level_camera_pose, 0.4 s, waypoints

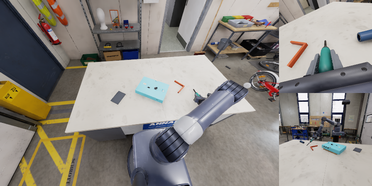R 584 770 529, 22 46 86, 97 0 -25, 31. Base. Head -6 54. Camera 843, 0 81 59, 100 0 0
R646693382522546586597500475031 B500500500 E500500

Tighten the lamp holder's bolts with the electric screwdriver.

R646693382522545586597500475021 E498499
